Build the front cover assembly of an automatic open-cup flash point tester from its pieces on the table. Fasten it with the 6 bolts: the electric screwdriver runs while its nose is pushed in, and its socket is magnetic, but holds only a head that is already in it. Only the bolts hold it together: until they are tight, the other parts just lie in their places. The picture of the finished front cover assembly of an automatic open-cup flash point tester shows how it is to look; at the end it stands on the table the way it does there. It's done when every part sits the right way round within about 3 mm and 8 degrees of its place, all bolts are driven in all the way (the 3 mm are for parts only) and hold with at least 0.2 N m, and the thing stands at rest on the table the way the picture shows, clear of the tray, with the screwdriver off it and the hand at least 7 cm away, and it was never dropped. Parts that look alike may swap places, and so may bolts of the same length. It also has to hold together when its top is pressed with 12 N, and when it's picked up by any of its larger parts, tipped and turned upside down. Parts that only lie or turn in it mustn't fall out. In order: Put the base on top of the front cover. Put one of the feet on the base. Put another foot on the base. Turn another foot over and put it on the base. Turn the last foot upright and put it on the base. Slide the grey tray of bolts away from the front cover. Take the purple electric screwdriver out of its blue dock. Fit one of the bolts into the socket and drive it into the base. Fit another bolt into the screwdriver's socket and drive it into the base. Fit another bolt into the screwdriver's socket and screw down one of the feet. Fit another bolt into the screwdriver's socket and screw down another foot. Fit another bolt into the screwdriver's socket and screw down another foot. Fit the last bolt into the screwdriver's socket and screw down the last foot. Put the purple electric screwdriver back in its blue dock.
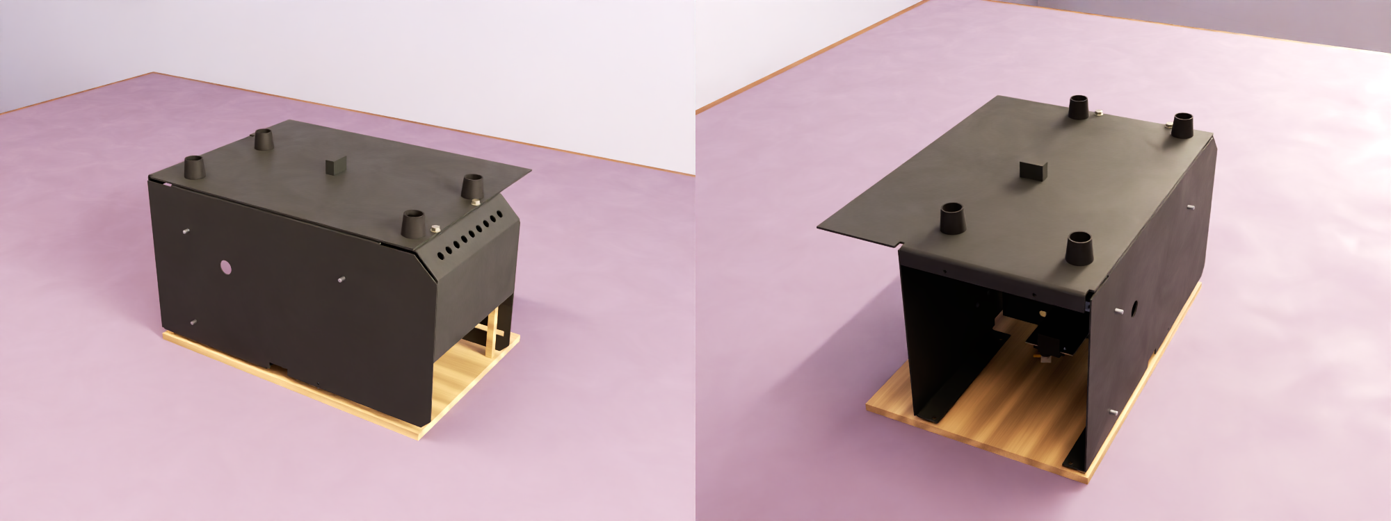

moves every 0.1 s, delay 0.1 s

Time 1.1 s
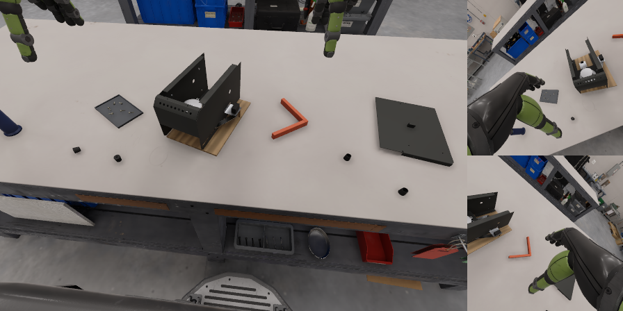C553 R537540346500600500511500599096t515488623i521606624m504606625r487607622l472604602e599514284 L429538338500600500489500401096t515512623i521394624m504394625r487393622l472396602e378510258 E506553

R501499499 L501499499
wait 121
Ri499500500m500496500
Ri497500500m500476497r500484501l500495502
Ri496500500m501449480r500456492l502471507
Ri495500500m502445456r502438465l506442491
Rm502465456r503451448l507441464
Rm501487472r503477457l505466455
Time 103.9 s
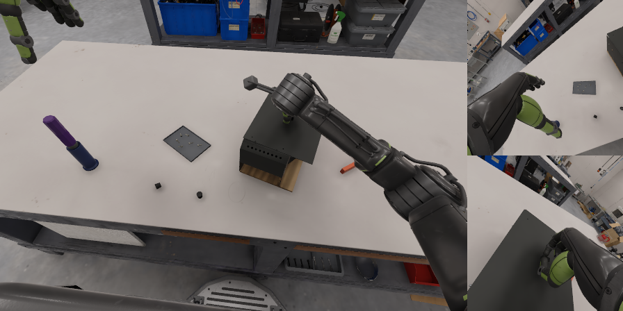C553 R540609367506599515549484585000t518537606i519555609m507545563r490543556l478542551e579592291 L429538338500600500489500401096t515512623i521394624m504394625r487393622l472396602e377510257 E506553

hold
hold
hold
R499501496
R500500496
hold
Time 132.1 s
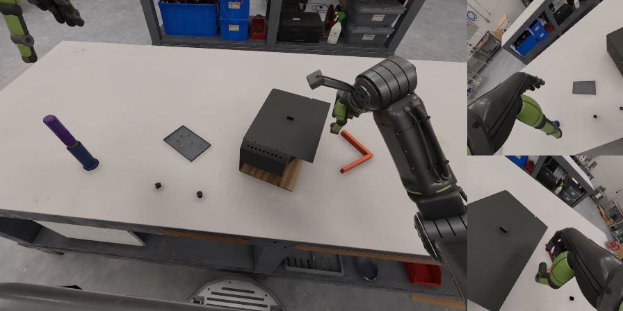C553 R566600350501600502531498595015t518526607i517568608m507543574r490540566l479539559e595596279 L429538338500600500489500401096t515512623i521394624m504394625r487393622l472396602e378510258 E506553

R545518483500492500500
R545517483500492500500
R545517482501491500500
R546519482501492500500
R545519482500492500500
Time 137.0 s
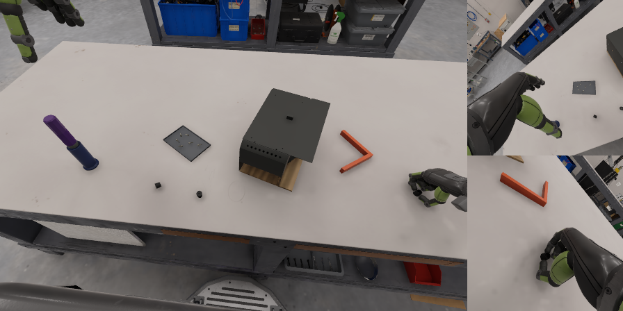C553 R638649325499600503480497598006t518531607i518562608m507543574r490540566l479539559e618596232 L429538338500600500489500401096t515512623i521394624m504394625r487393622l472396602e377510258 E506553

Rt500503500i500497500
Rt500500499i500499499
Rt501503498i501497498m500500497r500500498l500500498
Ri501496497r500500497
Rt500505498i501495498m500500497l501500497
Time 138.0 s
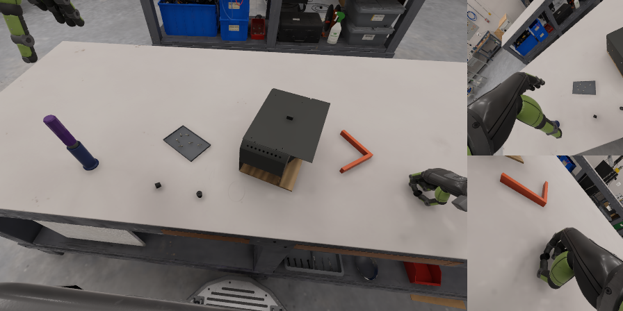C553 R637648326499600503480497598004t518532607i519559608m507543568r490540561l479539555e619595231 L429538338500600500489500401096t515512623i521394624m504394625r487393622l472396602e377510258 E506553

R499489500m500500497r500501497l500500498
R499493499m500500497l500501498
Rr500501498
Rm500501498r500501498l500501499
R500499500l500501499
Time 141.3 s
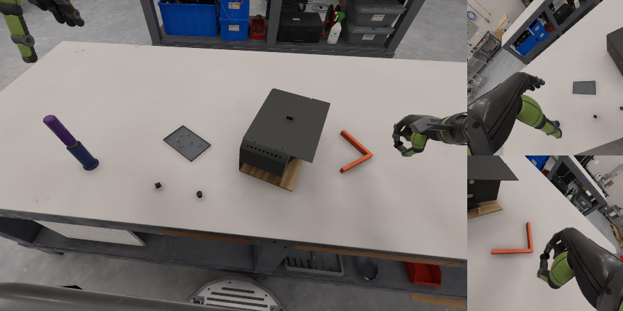C553 R608611347501600503511497599005t518532607i519559608m507545562r490543556l478542551e617592252 L429538338500600500489500401096t515512623i521394624m504394625r487393622l472396602e377510258 E506553

R466474523501510500500
R465478525501510500500
R464483526500511500500
R463488526500512500500
R461493526500512500500
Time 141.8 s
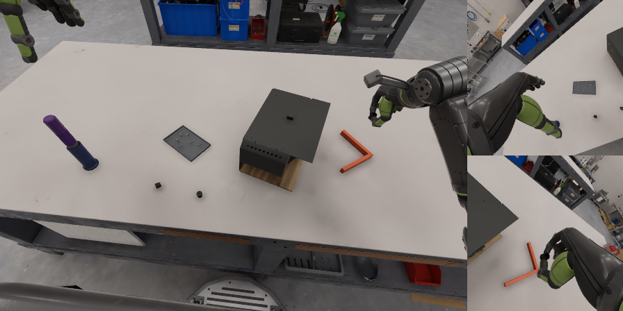C553 R589601361501600503532497595005t518533607i519559608m507545562r490543556l478542551e604591274 L429538338500600500489500401096t515512623i521394624m504394625r487393622l472396602e378510258 E506553

R460498526500512500500
R460503526500512500500
R460507527501512500500t501503498
R461510527501512500500
R461510526501512500500
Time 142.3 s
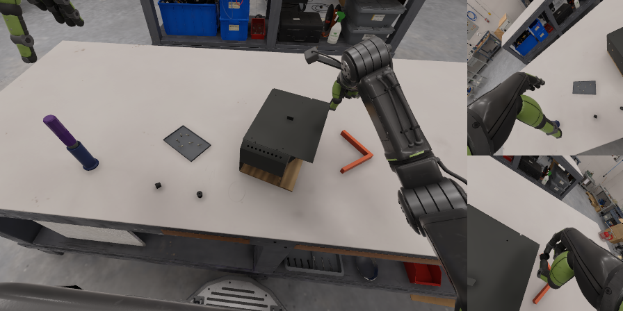C553 R567604376502600502554497584005t518532607i519559608m507545562r490543556l478542551e583589292 L429538338500600500489500401096t515512623i521394624m504394625r487393622l472396602e378510257 E506553

R465508523500511500500
R473505517500508500500
R483503511501505499500
R493501504
hold
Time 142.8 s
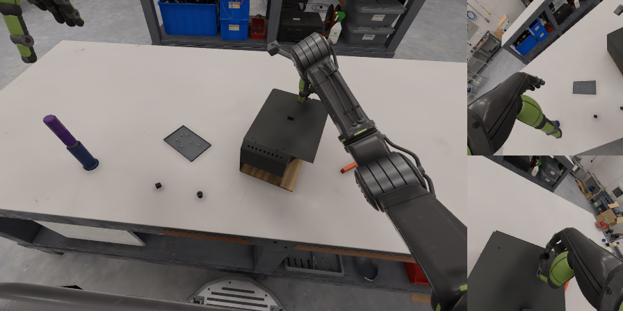C553 R554607385503600502564496577005t518532607i519559608m507545562r490543556l478542551e569585299 L429538338500600500489500401096t515512623i521394624m504394625r487393622l472396602e378510257 E506553

hold
hold
hold
Ri501494496
hold
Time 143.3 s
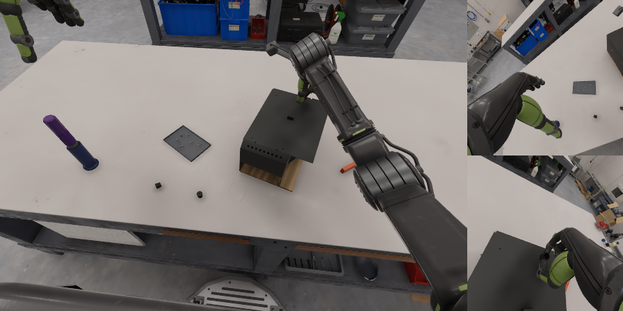C553 R554607385503600503564496577005t518532607i519559608m507545562r490543556l478542551e569585299 L429538338500600500489500401096t515512623i521394624m504394625r487393622l472396602e378510257 E506553

Rt499503498
Ri501494497
hold
hold
hold
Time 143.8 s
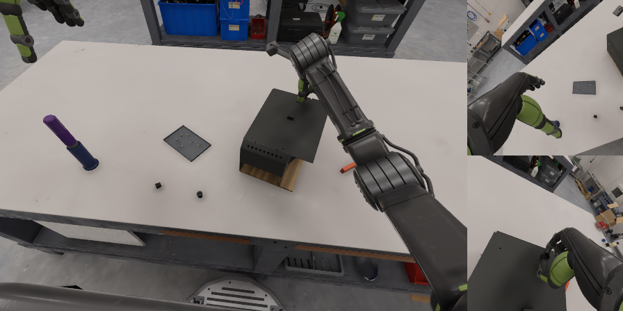C553 R554607385503600503564496577005t518532607i519559608m507545562r490543556l478542551e569585299 L429538338500600500489500401096t515512623i521394624m504394625r487393622l472396602e378510257 E506553

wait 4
R501502499
R501506499
R501507499
R500505499
R500504498
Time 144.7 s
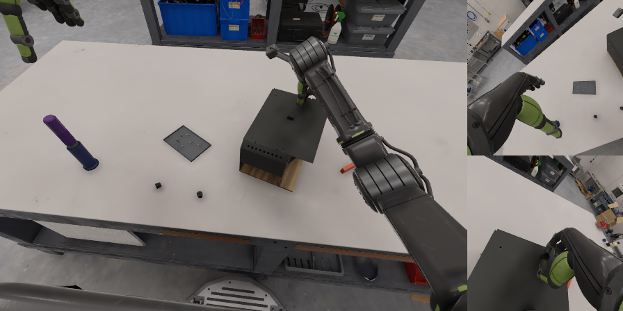C553 R554609385503600503564496577005t518532607i519559608m507545562r490543556l478542551e568586298 L429538338500600500489500401096t515512623i521394624m504394625r487393622l472396602e378510257 E506553

R500503498
hold
hold
R501499499
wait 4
Rt500501499i500497498
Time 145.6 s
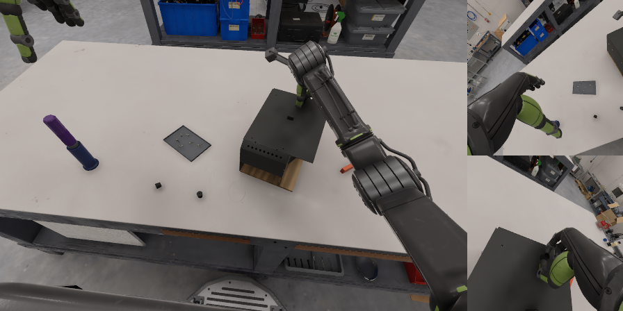C553 R554611385503600503564496577005t518532607i519559608m507545562r490543556l478542551e568587298 L429538338500600500489500401096t515512623i521394624m504394625r487393622l472396602e378510257 E506553

Rt500499500i500501500
Rt500497500i500502500
Rt500495500i500505500
Rt499493500i499508500m500499503r500499502l500499502
Rt500496500m500498507r500497504l500499503
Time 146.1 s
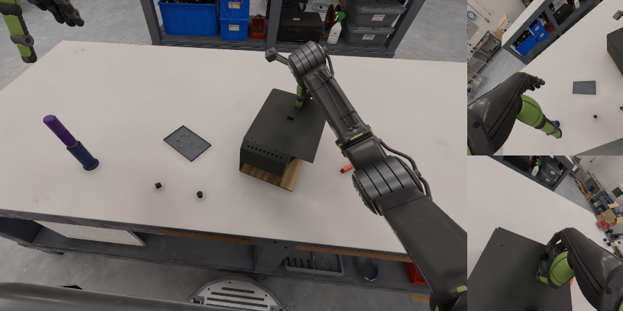C553 R554611385503600503564496577012t518527607i518564608m507545563r490543556l478542551e568587298 L429538338500600500489500401096t515512623i521394624m504394625r487393622l472396602e378510257 E506553

Ri499504500m500499508r500498507l501498506
Rt500501500m500499507l500499504
R501494498m500500505r500500504
R501486497r500500502l500500502
R501481495r500500502
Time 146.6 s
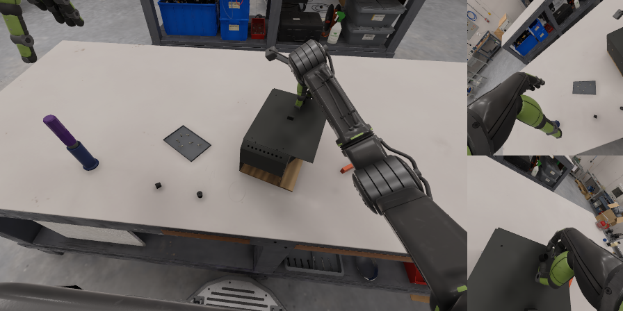C553 R554608384503600503564496577014t517526607i517568608m507543573r490541564l478540557e569586298 L429538338500600500489500401096t515512623i521394624m504394625r487393622l472396602e378510257 E506553

R502480491m499500501r500500502
R502484492l500500502
R502492496
hold
hold
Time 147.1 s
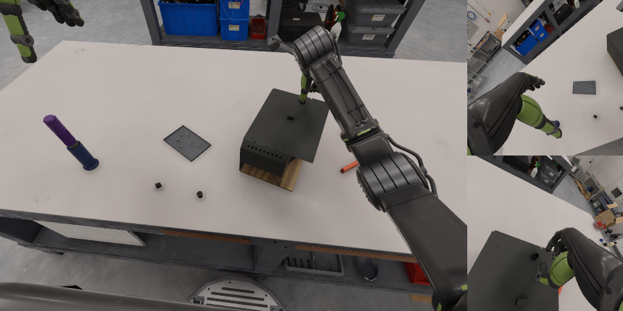C553 R554602382503600503564496577014t517527607i517568608m506543574r490541566l478540559e570585299 L429538338500600500489500401096t515512623i521394624m504394625r487393622l472396602e378510257 E506553

Rl501499500
hold
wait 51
B500499500
B498493500
B495482500
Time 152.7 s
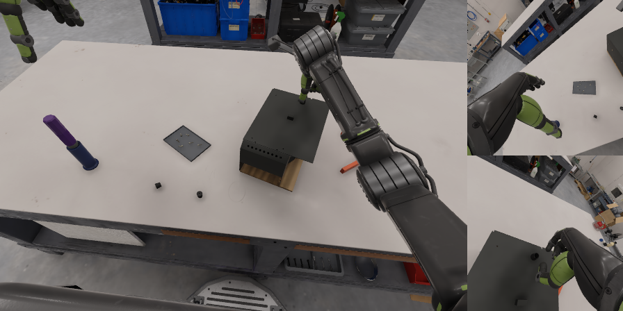C553 R555602382503600503564496577014t517527607i517568608m506543574r490541566l479539559e571585298 L429538338500600500489500401096t515512623i521394624m504394625r487393622l472396602e379510257 E506553

R504499497500500501500 B492470500
B490459500
B488450500
R501499499 B486443500
B485440500
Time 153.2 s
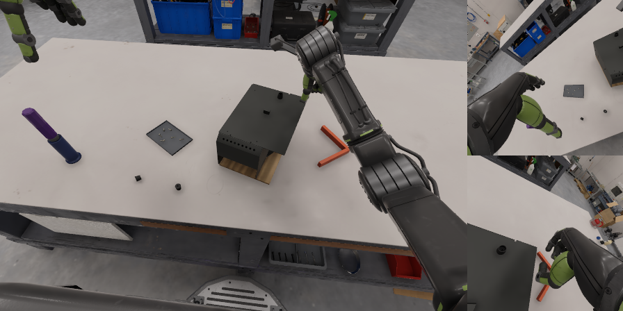C553 R556602382503600502564496577014t517527607i517568608m506543574r490541566l479539559e568585299 L430538338500600500489500401096t515512623i521394624m504394625r487393622l472396602e376509258 E506553

B485440500
B486443501
B487448501
B489456500
B492467500
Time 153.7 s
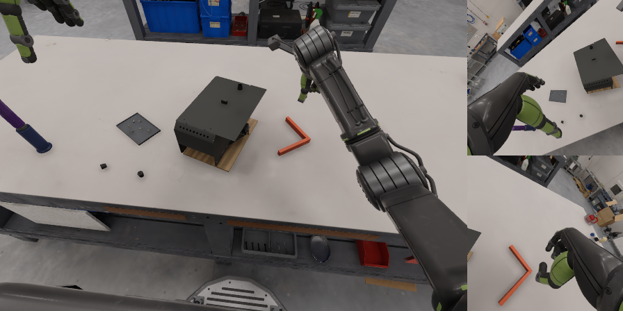C553 R554602382502600503564497577014t517527607i517568608m506543574r490541566l479539559e568585299 L429538338500600500489500401096t515512623i521394624m504394625r487393622l472396602e377510258 E506553

B495479500
B498491500
hold
hold
hold
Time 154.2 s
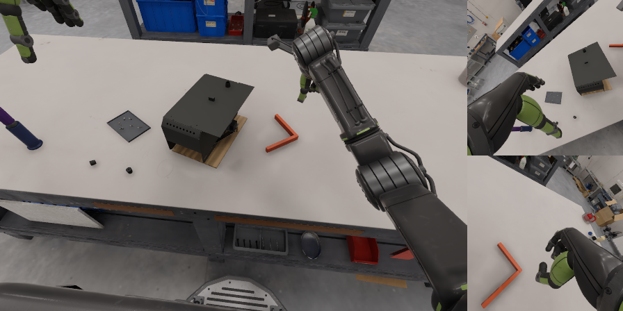C553 R554602382503600502564496577014t517527607i517568608m506543574r490541566l479539559e570585299 L429538338500600500489500401096t515512623i521394624m504394625r487393622l472396602e378510257 E506553

hold
hold
hold
hold
hold
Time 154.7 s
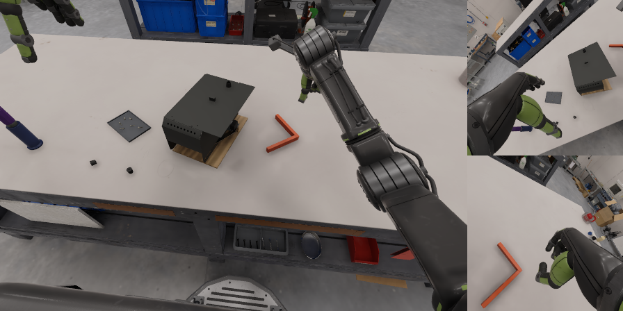C553 R554602382503600502564496577014t517527607i517568608m506543574r490541566l479539559e570585299 L429538338500600500489500401096t515512623i521394624m504394625r487393622l472396602e378510258 E506553

hold
hold
hold
hold
hold
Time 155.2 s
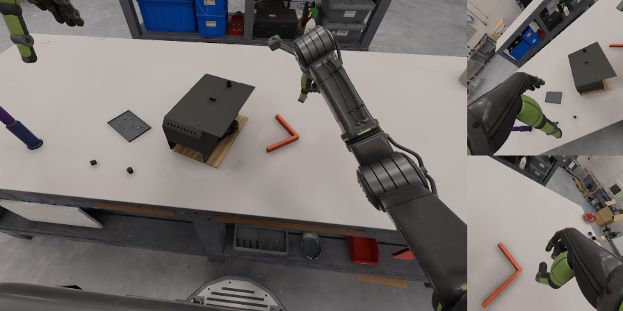C553 R554602382503600502564496577014t517527607i517568608m506543574r490541566l479539559e570585299 L429538338500600500489500401096t515512623i521394624m504394625r487393622l472396602e378510257 E506553

hold
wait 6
R504501495t500499500
R511505487500499500500
R518511478500498500500
R524516471500498500500
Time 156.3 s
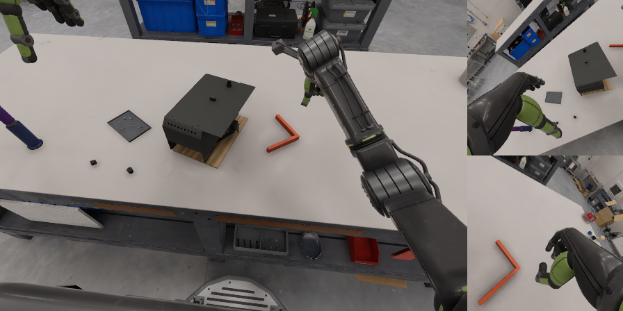C553 R557604378503600503563496577015t517526607i517568608m506543574r490541566l479539559e572587297 L429538338500600500489500401096t515512623i521394624m504394625r487393622l472396602e378510257 E506553

R526519467500497500500
R526519466500497501500
R526518466500497501500
R526517467499497500500
R527516467499497500500
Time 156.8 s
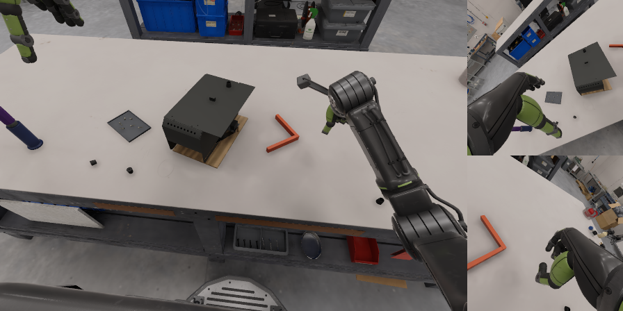C553 R572615359502600503559496581015t517526607i517568608m506543574r490541566l479539559e590602277 L429538338500600500489500401096t515512623i521394624m504394625r487393622l472396602e378510258 E506553

R527516467500497500500e529508463
R527517466500497500500
R528518465
R528518464499498500500
R527518464500497500500
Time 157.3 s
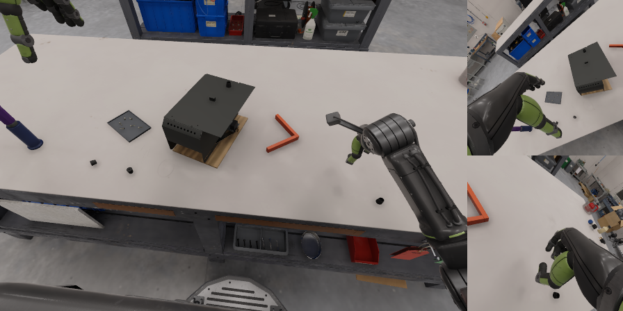C553 R585624342502600503555496583015t517526607i517568608m506543574r490541566l479539559e603605259 L429538338500600500489500401096t515512623i521394624m504394625r487393622l472396602e378510258 E506553

R527518466500497500500
R527519466500497500500
R527519466500497500500
R527519467500497500500
R523515471500498500500
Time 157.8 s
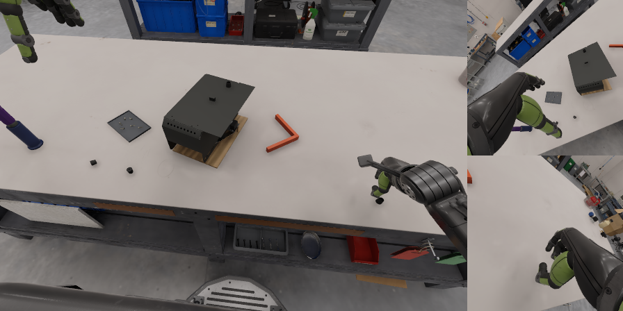C553 R600635324502600503550496587015t517526607i517568608m506543574r490541566l479539559e615600233 L429538338500600500489500401096t515512623i521394624m504394625r487393622l472396602e377510258 E506553

R517511478499498500500
R511506487
R505503494e504492493
hold
hold
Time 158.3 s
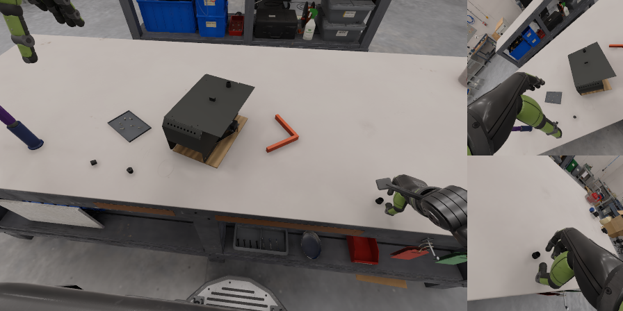C553 R607640316502600503547497588015t517526607i517568608m506543574r490541566l479539559e620592220 L429538338500600500489500401096t515512623i521394624m504394625r487393622l472396602e377510258 E506553

hold
hold
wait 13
R500503502
R499511507
R499517509
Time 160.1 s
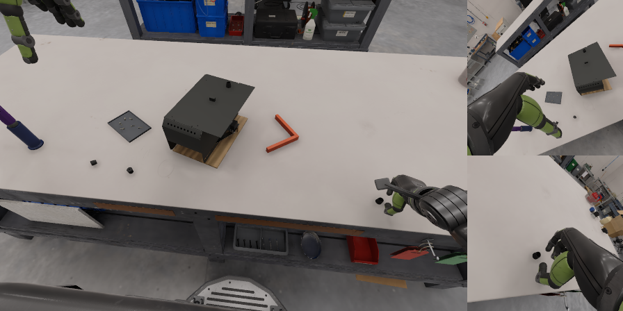C553 R607642317502600502548497588015t517526607i517568608m506543574r490541566l479539559e619594221 L429538338500600500489500401096t515512623i521394624m504394625r487393622l472396602e377510258 E506553

R500518505501500500500
R500514502
R499510500
R499505500
hold
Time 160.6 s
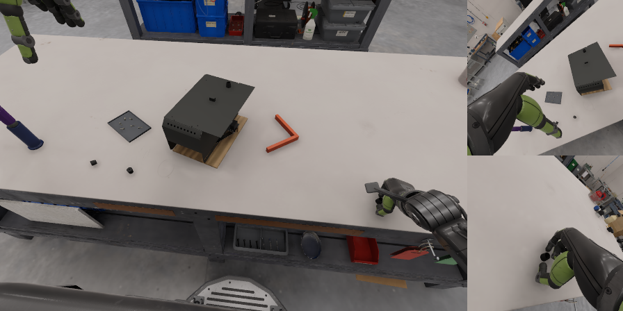C553 R606649319502600503547496588015t517526607i517568608m506543574r490541566l479539559e616598222 L429538338500600500489500401096t515512623i521394624m504394625r487393622l472396602e377510258 E506553

hold
Rt500505500i500495500
hold
Ri500494500
Ri501494500
Rt500501500i501494500
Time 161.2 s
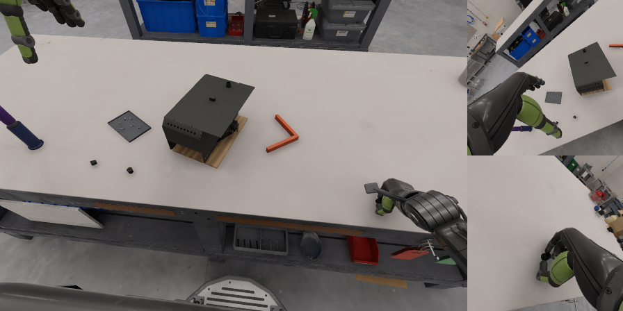C553 R606649319502600503548496588008t517530607i518564608m506543574r490541566l479539559e616598222 L429538338500600500489500401096t515512623i521394624m504394625r487393622l472396602e377510258 E506553

Rt500502500i501494499
Rt500503500i500494499
Rt500500499i500498498
Rt501503497i501496497m500501498r500500498l500501498
R500500499m501500497r500500497l500500497
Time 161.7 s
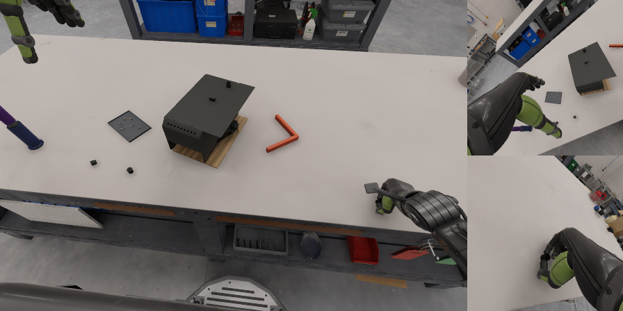C553 R606649319502600503548496588005t517531607i518559609m506543574r490541566l479539559e616598222 L429538338500600500489500401096t515512623i521394624m504394625r487393622l472396602e377510258 E506553

Rt501505498i501495498
Rm500500497r500500497l501500497
R500499500m500500497r500500497
R500495500i501494497m500500497l501501498
R500491500m500500497r500500497l500500498
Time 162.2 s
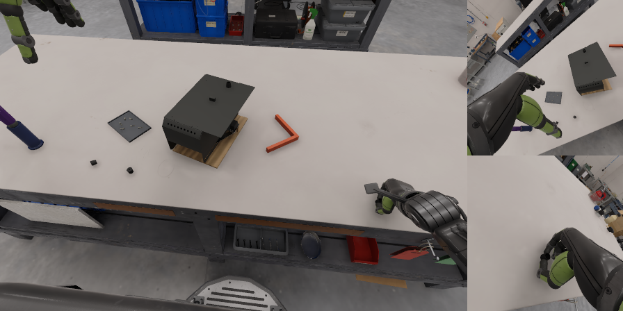C553 R606649318502600503548496588004t518532607i518559608m506543569r490540561l480539555e616598222 L429538338500600500489500401096t515512623i521394624m504394625r487393622l472396602e377510258 E506553

R500489500m500500497l500500498
R500490500t499503498m500500497r500501497l500500498
R500493500m500500497l500501498
Rm500501498r500501498
Rt500503498m500501498r500501498l500501499
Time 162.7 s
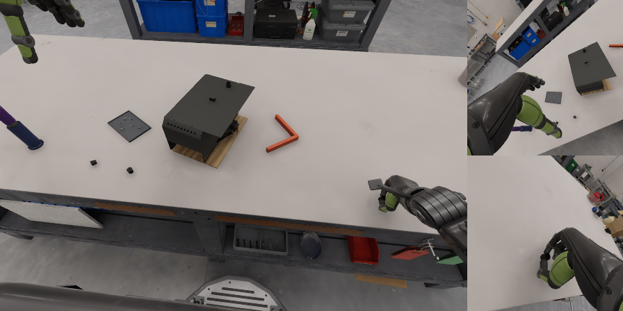C553 R606645319502600503548496588004t518532607i518559608m506543565r490541558l479540552e617596222 L429538338500600500489500401096t515512623i521394624m504394625r487393622l472396602e377510258 E506553

Rm500501499l500501499
Rm500501499r500501499
Rr499501499l500501500
hold
hold
Rr500501500
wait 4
